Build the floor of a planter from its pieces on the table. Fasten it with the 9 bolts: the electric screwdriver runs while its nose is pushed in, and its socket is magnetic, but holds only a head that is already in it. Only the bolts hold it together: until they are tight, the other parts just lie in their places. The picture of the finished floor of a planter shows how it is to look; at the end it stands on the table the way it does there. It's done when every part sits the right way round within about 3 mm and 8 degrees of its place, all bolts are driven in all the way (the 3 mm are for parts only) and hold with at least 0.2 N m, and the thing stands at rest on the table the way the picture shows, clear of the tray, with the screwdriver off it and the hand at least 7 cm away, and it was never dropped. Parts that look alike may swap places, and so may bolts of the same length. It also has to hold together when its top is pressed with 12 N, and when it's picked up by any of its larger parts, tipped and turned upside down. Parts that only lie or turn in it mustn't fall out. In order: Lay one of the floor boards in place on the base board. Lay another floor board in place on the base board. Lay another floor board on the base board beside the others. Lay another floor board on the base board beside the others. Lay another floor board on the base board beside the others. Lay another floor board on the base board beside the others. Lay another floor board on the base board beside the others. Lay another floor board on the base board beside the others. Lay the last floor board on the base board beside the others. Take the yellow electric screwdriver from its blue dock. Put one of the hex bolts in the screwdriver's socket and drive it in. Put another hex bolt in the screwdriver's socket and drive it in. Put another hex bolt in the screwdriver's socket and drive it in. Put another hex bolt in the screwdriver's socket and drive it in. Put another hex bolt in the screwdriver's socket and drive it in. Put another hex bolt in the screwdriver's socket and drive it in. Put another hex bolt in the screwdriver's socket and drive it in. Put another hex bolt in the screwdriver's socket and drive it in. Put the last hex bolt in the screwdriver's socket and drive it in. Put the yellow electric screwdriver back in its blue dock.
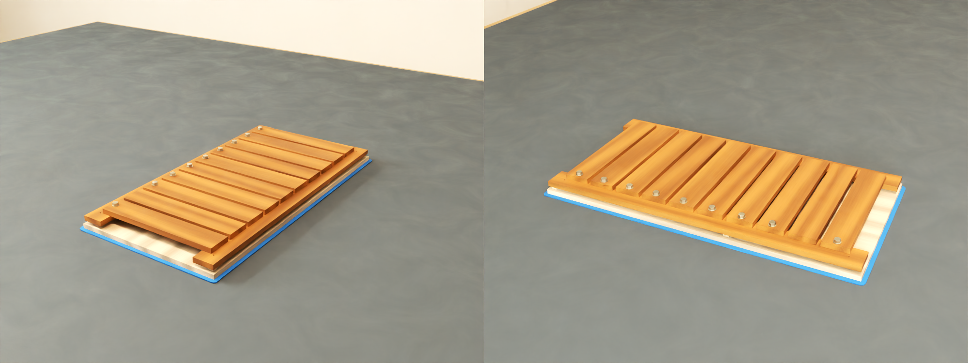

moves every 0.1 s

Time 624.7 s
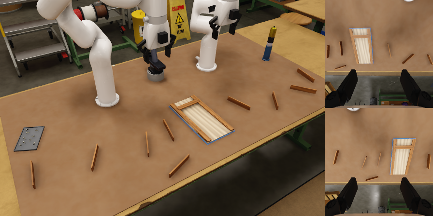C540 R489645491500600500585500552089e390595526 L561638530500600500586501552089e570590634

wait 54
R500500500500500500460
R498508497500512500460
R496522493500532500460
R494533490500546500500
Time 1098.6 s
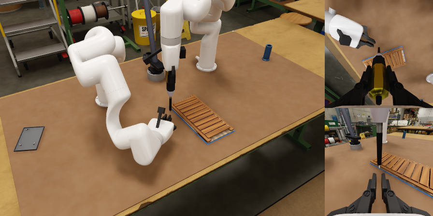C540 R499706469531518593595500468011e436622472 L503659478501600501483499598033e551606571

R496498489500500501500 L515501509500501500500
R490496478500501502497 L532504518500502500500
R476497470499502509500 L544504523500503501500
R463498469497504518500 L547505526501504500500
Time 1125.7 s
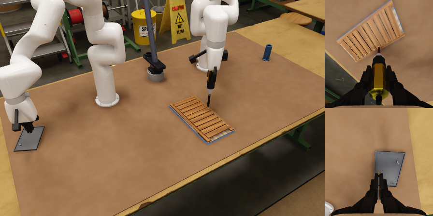C540 R354705454501600501402501482002e412590520 L550675507501600501498499600033e559589610

R538470486510482496500 L479468486
R547486482512477494500 L464476477
R553498479513474492500 L455484474
R554502478512474490500 L454487472
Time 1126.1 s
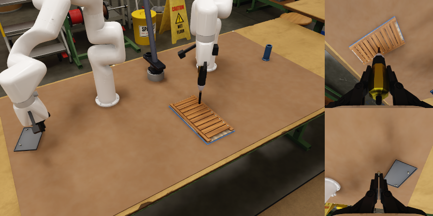C540 R370700448505599515411511456002e414590520 L537666499501600501498499600033e560590602

R554505478512474489500 L452488472
R551505480511475488500 L453487471
R550505481509476485500 L455486470
R552506482509476482500 L456488471500497501500
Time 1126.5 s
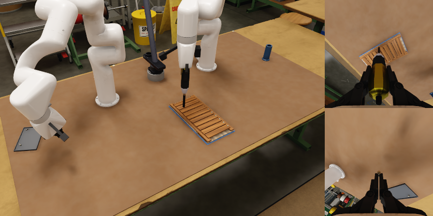C540 R395702439514593535440536429002e419593507 L515661485501600502498498600033e559597584

R555506483509476481500 L458490473500488501500
R556505485508477480500 L466492477499477500500
R555504489507477479500 L480496486499464500500
R555504493507477478500 L490497493499454500500
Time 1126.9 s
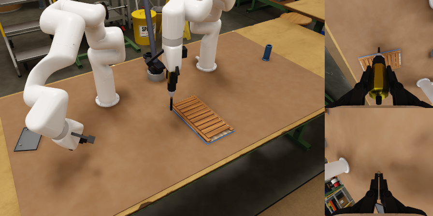C540 R418703434523582552480556420002e423600493 L504659478500600502459498591033e552606571

R555504499507478478500 L498497498499450500500
R557504503508478477500 L500497500499450500500
R556504508507478476500 L501498501500455500500
R553503511507479476500 L501498501500464500500
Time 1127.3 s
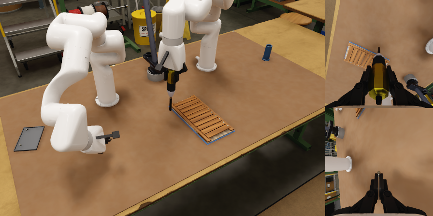C540 R441705436528567568526563427002e426607484 L504659478499600502410498544033e550605572

R552503515506481476500 L500499501500480500500
R551503519506482476500
R550504520506483475500 L501499500500499500500
R550505522506484475500
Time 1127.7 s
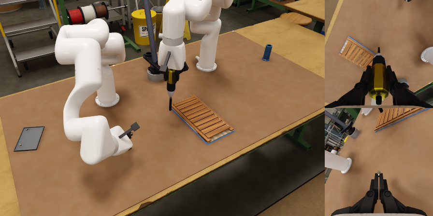C540 R459706442529553580560555442002e429614478 L504659478499600501406498534033e550605573

R551506525506486474500
R551505526505489474500e511514491
R549504528505491473500
R548502528504492472500
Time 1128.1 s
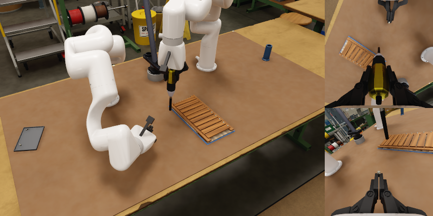C540 R483708455530532590588527461002e433620473 L504659478499600501406498534033e550605573

R545501526504493474500
R542500526504495477500
R533500528503497484500
R523501531501499491500
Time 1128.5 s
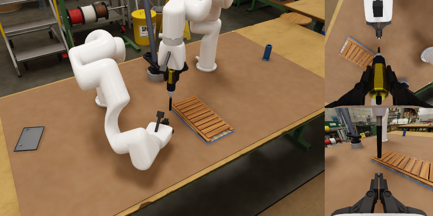C540 R499709467531518593595502468002e436625471 L504659478499600501406498534033e550605573

R515500530
R511499526
R506499515
hold
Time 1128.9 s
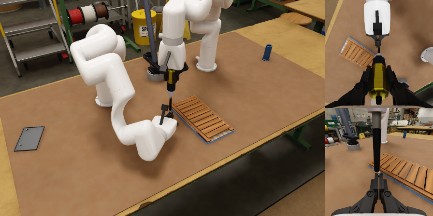C540 R503708476531518593595500468002e438621474 L504659478499600501406498534033e550605573

hold
hold
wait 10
R499499500
R498497500
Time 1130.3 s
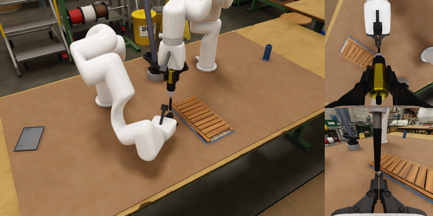C540 R502708476532518593595500468002e437620474 L504659478499600501406498534033e550605573

R498495499
R499495499
R499496500
hold
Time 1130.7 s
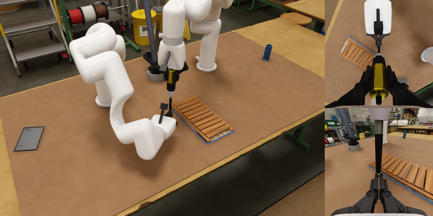C540 R502706476532518593595500468002e437619475 L504659478498600501406498534033e550605573

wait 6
R500499500
R501498500
L500500500500503499500
L500500500500513499500
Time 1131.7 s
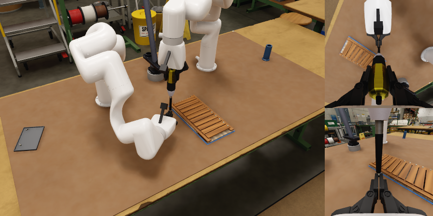C540 R502706476532518593595500468002e437619475 L504659478499600501406499535033e550605573

L499500500500523500500
L499500500500527500500
R500500500 L499500500500527500500
R500500500501500500500 L499500500500527500500
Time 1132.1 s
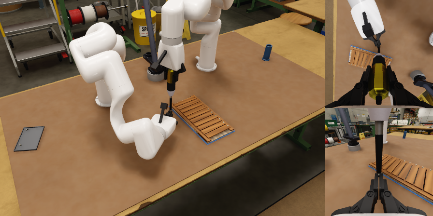C540 R502706476532519593595500468002e437619475 L503659478500600501425499566033e550606572

L499500500500527501500
L499500499500527501500
L499499499500527500500
R500499501 L499499500500527500500
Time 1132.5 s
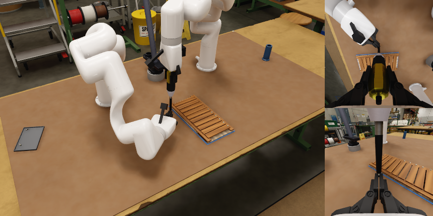C540 R502706476531518593595500468002e437619475 L503659478501600501457499590033e551606571

L500499501500527501500
L500499501500526501500
R501501500 L500499501500521500500
L499499501500503500500
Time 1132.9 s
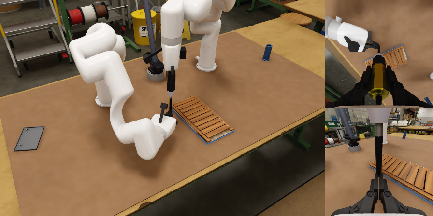C540 R502706476532518593595500468002e437619475 L503659478501600501493499600033e552606571

L500498501500489500500
L500498500500490501500
hold
hold
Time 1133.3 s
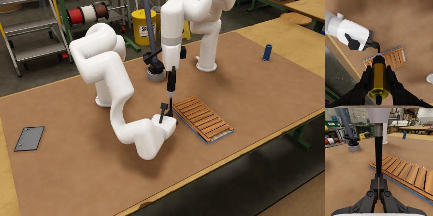C540 R502706476531518593595500468002e437619475 L503659478501600501483499598033e552606572

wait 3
R500500500
hold
R500499500
hold
R500499500500500500514
R500501500500500500505
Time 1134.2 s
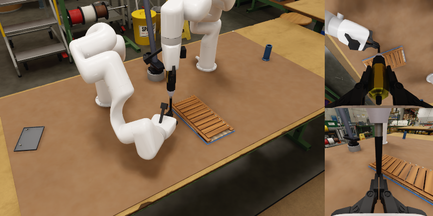C540 R502706476531518593595500468002e437619475 L503659478501600501483499598033e552606572

hold
hold
hold
R499500496
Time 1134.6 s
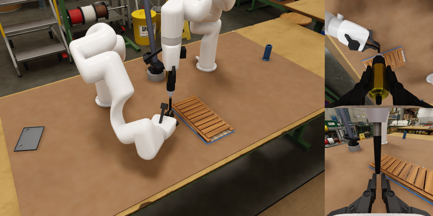C540 R502706476531518593595500468011e437619475 L503659478500600501483499598033e552606571

R497500489
R495500484
R494500484
R496500489
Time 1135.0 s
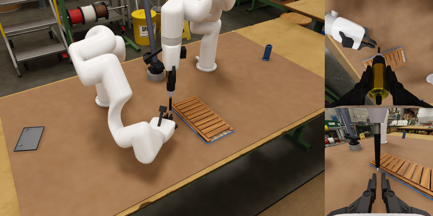C540 R501706471531518593595500468011e436622473 L503659478500600501483499598033e552606572

R497500494
hold
hold
hold
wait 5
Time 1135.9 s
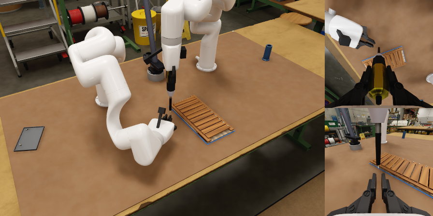C540 R500706469532518593595500468011e436622472 L503659478500600501483499598033e552606571

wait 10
R499499498 L503499503
R493497488e500502499 L516501515500501499500
R484496478499501502497 L531503526500503500500
R470496472497502508500 L540505530500504500500
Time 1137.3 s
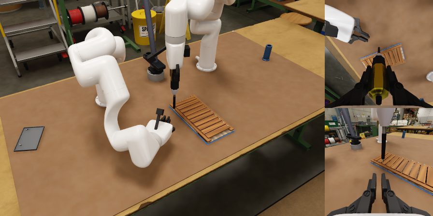C540 R497705464532519593595501467011e436623472 L509660484500600501485500599033e556600579

R460497471496503514500 L542507531500504500500
R454498471495504518500 L540506533501504500500
R451500474495505520500 L542504533500504500500
R449502476494506520500 L542505534501504499500
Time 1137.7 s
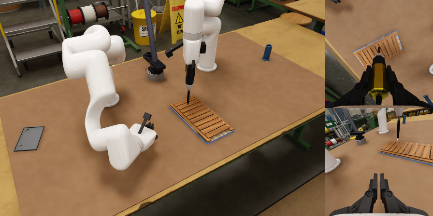C540 R479705453531533589590521461006e431619473 L526663497500600500491500600033e559591598

R449501477494506520500 L542506534501504499500
R450501479494507520500 L541507533500504500500
R452501479493508519500 L537511529500503500500
R451503479493509518500 L525520520
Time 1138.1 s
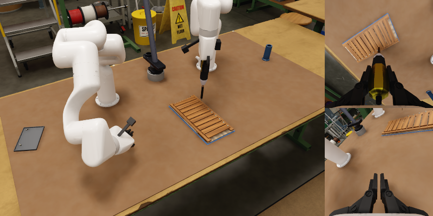C540 R458705443529550582576540449006e426615476 L543667511500600500496500600033e557588616

R448504480493511517500e494492507 L513527510501502499500
R448503483493512517500 L504525503
R446501485492513517500 L501516499
R445501489492514517500 L499507499
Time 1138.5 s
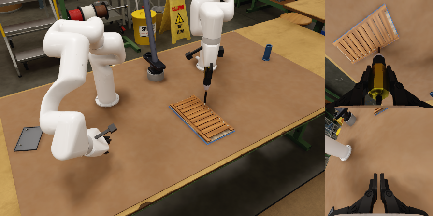C540 R435706435528565571554551432006e423610480 L546677514501600501498499600033e557588616

R444501492492514517500
R444501494492514517500
R443502496492515517500
R443503499491516517500
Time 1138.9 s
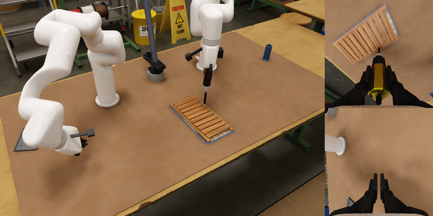C540 R412707432525578557525552418006e419605486 L546677513501600501498499600033e557588616

R443502503491516517500
R446501507491516516500
R447501509491516515500
R447503512491516514500
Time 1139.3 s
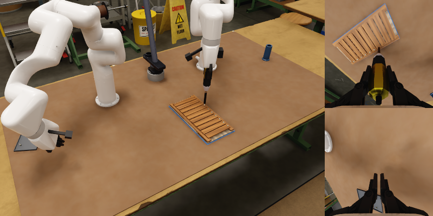C540 R388707434517589541493543410006e416600493 L546677513501600501498499600033e557588616

R446505515491517514500
R446504518490517513500
R449503517489517511500
R447502518489518510500
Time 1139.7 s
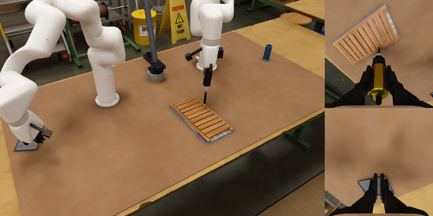C540 R366709441509596525464526411006e413596501 L546677513501600501498499600033e557588616

R446502519489519509500
R446500519488519508500
R450503519488517506500
R458513518490515505500
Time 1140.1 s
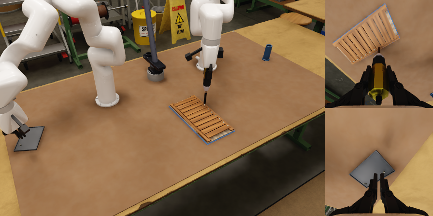C540 R343710448503600507439507421006e409594505 L546677513501600501498499600033e557588616

R471523514492511504500
R487529507496506502500
R495528503498502501500
R502517499
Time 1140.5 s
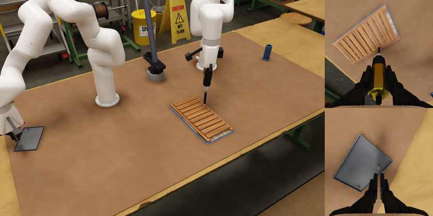C540 R335720452500600500431500428006e405598500 L546677513501600501498499600033e557588616

hold
R500500499
hold
hold
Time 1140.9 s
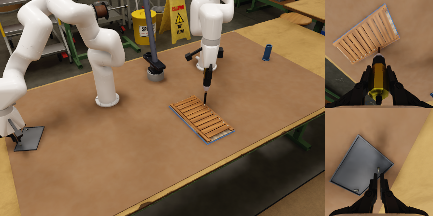C540 R335721452500600500431500428006e405598500 L546677513501600501498499600033e557588616

hold
R500500500
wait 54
R500500500502500502500
R501501499509500509500e514503489 L501500499
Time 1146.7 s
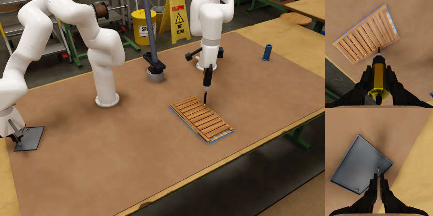C540 R335721452497600502431500428006e405598499 L546677513501600501498499600033e557588616

R502501498516500515500 L502502499
R504501497520500520500
R500500499520500522500
R502503497515499516500 L499500500
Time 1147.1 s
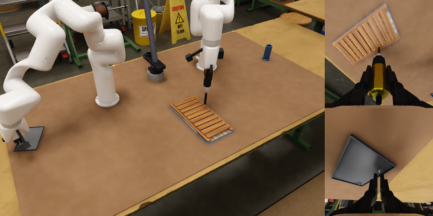C540 R336722452474593525431500428006e416602490 L546678513501600501498499600033e557588615

R499504499509500510500 L499501500
R499504500 L500502501
R503504498 L501502500
R499502500
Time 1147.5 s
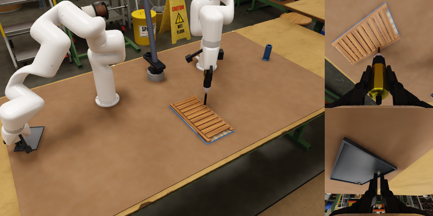C540 R336724451466589532431499428006e421605485 L546679513501600501498499600033e557588615

L500500500
R501502500
hold
hold
hold
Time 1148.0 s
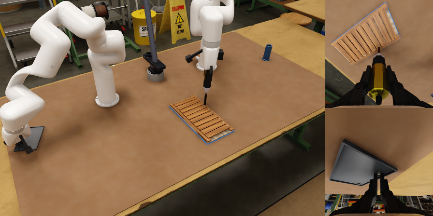C540 R336724451466589532431500428006e420606485 L546680513501600501498499600033e557588615

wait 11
R500500500500500500494 L500499500
L500501500
L500503500
L500503500
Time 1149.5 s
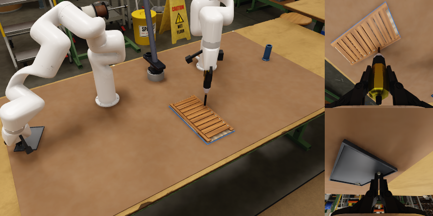C540 R336724451466589532431500428003e420606485 L546680513501600501498499600033e557588615

L499503500
L500504500
L500505501
hold
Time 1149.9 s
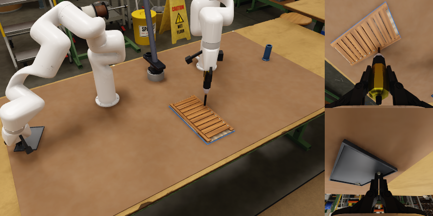C540 R336724451466589532431500428002e420606485 L546681513501600501498499600033e557588614

R500499500 L500504501
R502495500 L500504501
R504492500
R508496501
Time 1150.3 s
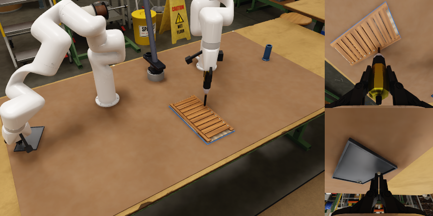C540 R338722451466589531431499427002e421605486 L546681513501600501498499600033e557588614

R510502502
R507505502
R502504500
hold
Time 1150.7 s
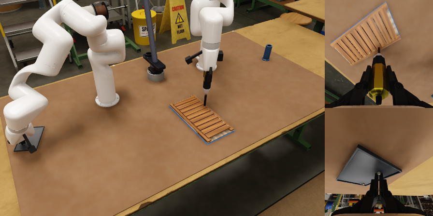C540 R340724452466589532431500428002e422604487 L546681513501600501498499600033e557588614

R500501500500500500514
R500500500 L500504501
hold
R500500500500500500497
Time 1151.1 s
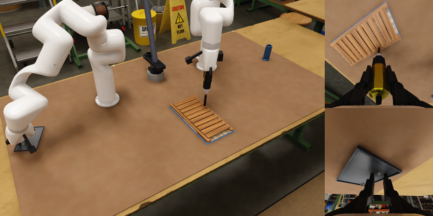C540 R340724452466589532431500428020e422604487 L546681513501600501498499600033e557588614

R500500500498500498500 L500504501
R499501501493500492500
R498502503487500487500 L500504501
R497502503484501484500 L500504501
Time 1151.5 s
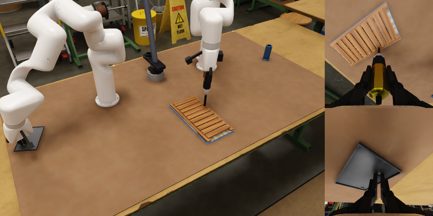C540 R339724452475594524431500428007e417601491 L546681513501600501498499600033e557589614

R498502502483500482500
R498502502483500483500 L500504501
R498501502486500487500
R499501500492500493500 L500504501
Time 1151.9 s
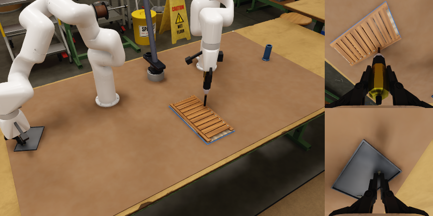C540 R339725453497600502431500428007e406598499 L546682513501600501498499600033e557589614

R500501499497500497500
L500505501
R501503500
hold
